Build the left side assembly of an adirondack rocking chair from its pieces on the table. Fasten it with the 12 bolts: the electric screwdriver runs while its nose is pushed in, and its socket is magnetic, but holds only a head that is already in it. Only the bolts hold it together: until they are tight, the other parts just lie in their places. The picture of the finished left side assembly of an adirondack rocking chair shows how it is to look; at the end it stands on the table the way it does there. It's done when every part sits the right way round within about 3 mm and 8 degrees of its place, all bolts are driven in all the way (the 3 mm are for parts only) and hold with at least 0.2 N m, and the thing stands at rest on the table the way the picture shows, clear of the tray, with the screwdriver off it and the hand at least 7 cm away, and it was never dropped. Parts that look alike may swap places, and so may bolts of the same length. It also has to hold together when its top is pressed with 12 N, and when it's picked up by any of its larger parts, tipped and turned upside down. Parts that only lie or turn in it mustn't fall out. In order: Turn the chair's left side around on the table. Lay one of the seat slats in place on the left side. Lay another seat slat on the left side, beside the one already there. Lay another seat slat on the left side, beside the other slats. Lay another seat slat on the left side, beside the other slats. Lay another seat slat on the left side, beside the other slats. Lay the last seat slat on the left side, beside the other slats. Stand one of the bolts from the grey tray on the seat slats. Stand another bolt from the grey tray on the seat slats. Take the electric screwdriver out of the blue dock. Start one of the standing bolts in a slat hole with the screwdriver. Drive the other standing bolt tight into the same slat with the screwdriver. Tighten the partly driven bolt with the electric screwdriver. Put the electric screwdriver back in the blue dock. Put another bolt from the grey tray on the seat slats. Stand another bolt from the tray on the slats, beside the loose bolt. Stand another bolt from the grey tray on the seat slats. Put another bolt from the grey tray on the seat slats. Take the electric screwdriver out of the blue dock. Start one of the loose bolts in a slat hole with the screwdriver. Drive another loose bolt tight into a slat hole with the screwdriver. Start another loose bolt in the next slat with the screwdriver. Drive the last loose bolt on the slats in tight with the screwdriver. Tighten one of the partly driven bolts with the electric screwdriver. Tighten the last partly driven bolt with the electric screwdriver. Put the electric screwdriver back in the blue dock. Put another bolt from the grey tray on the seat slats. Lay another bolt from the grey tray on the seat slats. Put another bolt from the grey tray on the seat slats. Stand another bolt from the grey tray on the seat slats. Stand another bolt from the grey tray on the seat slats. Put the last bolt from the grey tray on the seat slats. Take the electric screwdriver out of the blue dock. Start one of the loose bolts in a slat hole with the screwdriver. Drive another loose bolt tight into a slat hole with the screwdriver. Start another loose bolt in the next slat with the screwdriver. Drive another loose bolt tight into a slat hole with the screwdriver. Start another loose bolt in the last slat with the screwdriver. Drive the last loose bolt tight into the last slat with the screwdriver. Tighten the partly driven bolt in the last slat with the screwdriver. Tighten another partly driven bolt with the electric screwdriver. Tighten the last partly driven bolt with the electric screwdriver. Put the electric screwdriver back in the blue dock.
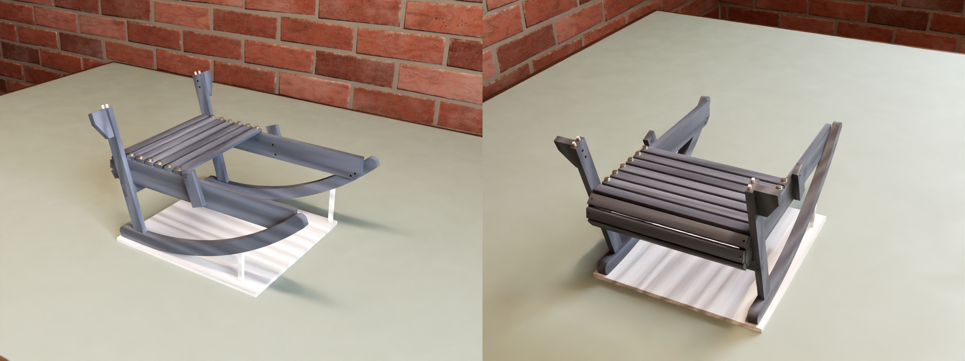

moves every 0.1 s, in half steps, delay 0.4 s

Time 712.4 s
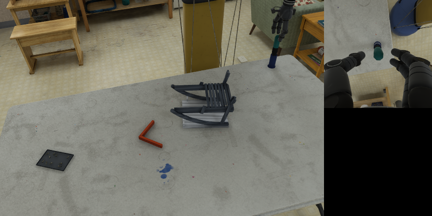C542 R654703630491600501503500600070t500453676i515545678m485546678e577565591

hold
hold
hold
hold
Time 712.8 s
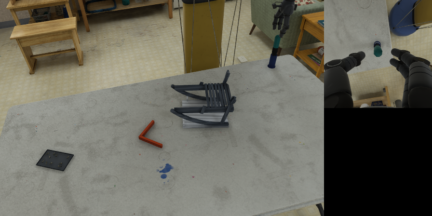C542 R655698631491600501503499600070t500453676i515545678m485546678e576561591

Ri500501500
Rt500493502i500507501m500507502
Rt500481505i500518503m500520504
Rt500463502i500533502m500535502
Rt500467499i500533499m500534498
Rt500478496m500520497
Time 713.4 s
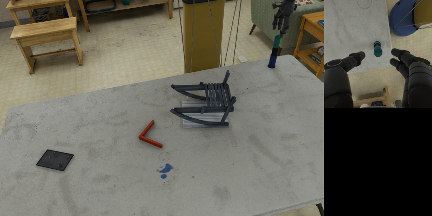C542 R655698631490600501503500600070t500453676i515545678m485546678e576560591

Rt500489497i500514497m500512497
Rt500493498
hold
Rt500499500
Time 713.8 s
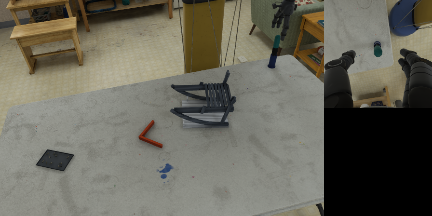C542 R655698631490600501503500600125t500425681i515571682m485573682e576560591

Rt500501500
hold
B502495500
B504487500
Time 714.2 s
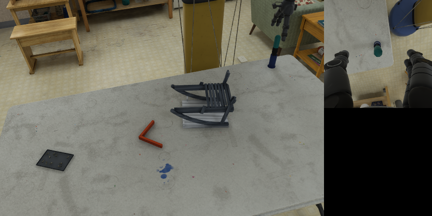C542 R655698631490600501503500600152t500407677i515590678m485590678e576560591

B507479500
B510471499
B512463499
B514457499
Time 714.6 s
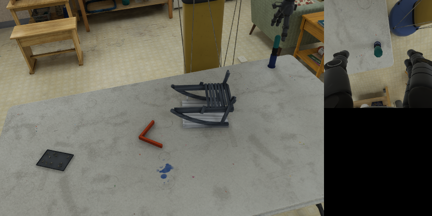C542 R654698630490600501503500600152t500408677i515590678m485590678e575560591

B516451499
B518446499
B519442499
B520439498
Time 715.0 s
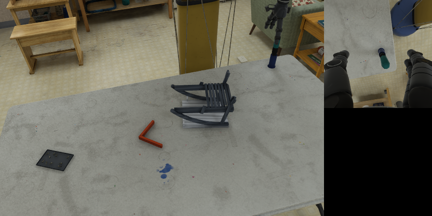C542 R641698622490600501503500600152t500408677i515590678m485590678e564560584

B521437498
B521438499
B520439499
B519441498
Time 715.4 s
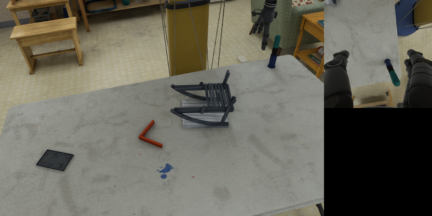C542 R619698608490600501504500600152t500408677i515590678m485590678e543560571

B518445498
B517449499
B515455499
B513461499
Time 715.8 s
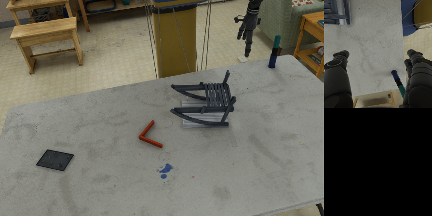C542 R594698593491600501504499600152t500408677i515590678m485590678e518560556

B511468499
B508477500
B505485500
hold
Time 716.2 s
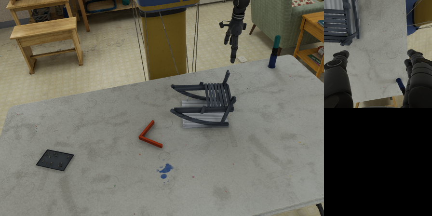C542 R574698581491600501504499600152t500408677i515590678m485590678e498560544

hold
hold
hold
hold
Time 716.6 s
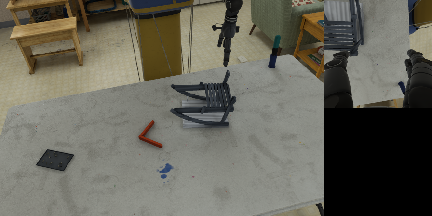C542 R567698576491600501504499600152t500408677i515590678m485590678e488560538

hold
hold
hold
hold
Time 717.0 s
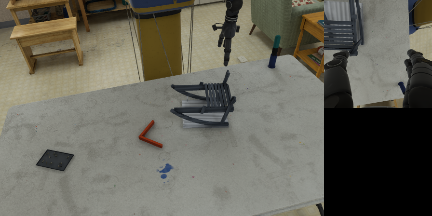C542 R567698576490600501504500600152t500408677i515590678m485590678e488560538

hold
hold
hold
hold
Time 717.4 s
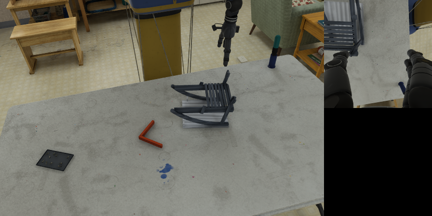C542 R567698576490600501505500600152t500408677i515590678m485590678e488560538

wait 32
R499498501t500503500i500497500m500497500
R491500497t500512500i500488500m500488500
R483502492t500512500m500488500
R470506482t500510499i500490499m500489499
R454510473t500507500i500490500m500489500
R435512464t500506500i500489500m500488500
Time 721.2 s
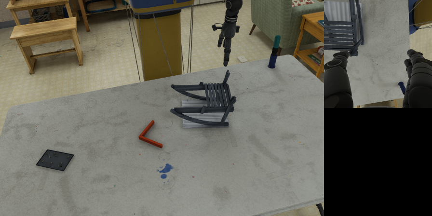C542 R567698576490600501504500600152t500408677i515590678m485590678e488560538

R422514457t500506500i500488500m500488500e424500470
R415516450t500506500i500489500m500488500
R412516447499500499500t500507500i500489500m500488500
R412516447t500508500i500488500m500488500e407502476
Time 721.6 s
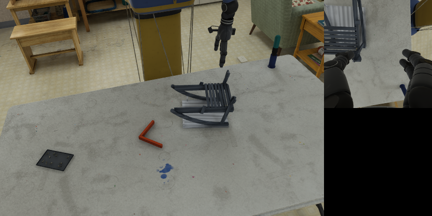C542 R560699572490600501504500600128t500423677i515575678m485573678e481561535

R414516446t500509500i500488500m500488500
R415518447t500509500i500488498m500488494
R416518446t500509500i500488492m500488489e413504484
R414518446500500500500t500509499i500488486m500487483
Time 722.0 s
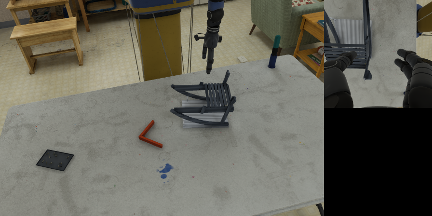C542 R542703561491600501504500600106t500431677i515560678m485558678e463561529

R414514449t500509500i500488485m500489488
R409516450t500511493i500490490m500490493e409502497
R411516449t500512488i500490495m500492498
R411518446t500512485
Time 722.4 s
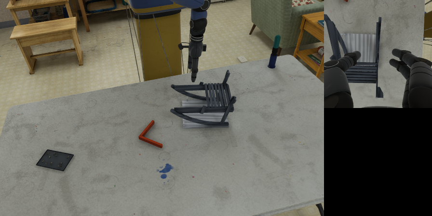C542 R522708549492600500504500600079t500442677i515544675m485542672e443561525

R411516443t500512488e390536500
R415516442499500499500t500510493i500498500e380558505
R415516444t500507498e386560510
R414516446t500503501
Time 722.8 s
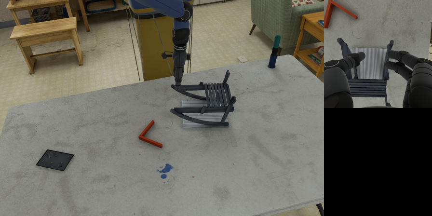C542 R502712538492600501504500600051t500456670i515530661m485528660e423562525

R412514447t500494503i500498499m500498499
R412516450t500503500i500499500m500500501e406538524
R411514449t500504499m500501500
R411516452i500501500m500501500
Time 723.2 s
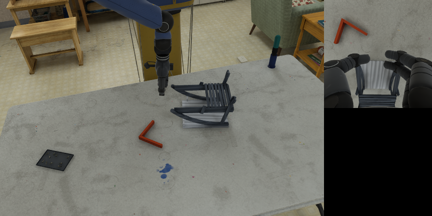C542 R482716525493600501504500600034t500470658i515526660m485526660e398571527

R417514449497500500500
R417518451e431528526
R414518449e427542530
R414520449499500499500
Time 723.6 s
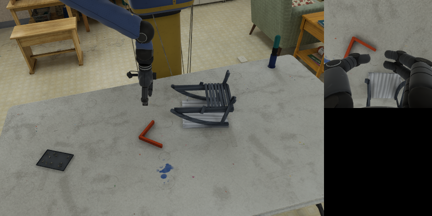C542 R462720514493600501504500600032t500471659i515525660m485525660e379577532

R412522450
R414514449
R412516447e465508519
R415516447
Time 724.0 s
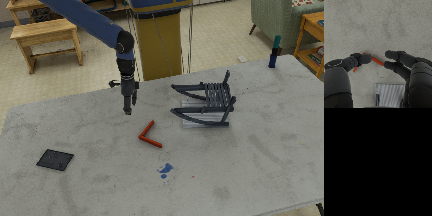C542 R443724502493600500504500600030t500473659i515526660m485526660e364582538

R414516449497500500500e468522519
R415516450e465536522
R414512449
R412514447
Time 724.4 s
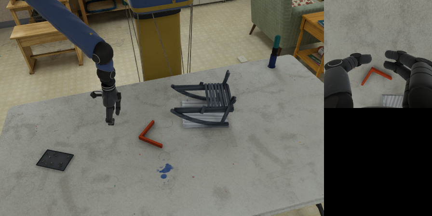C542 R423729490494600500504500600030t500473659i515526660m485526660e354585544

R412512444
R412518447
R411516446499500499500e504516498
R411516446
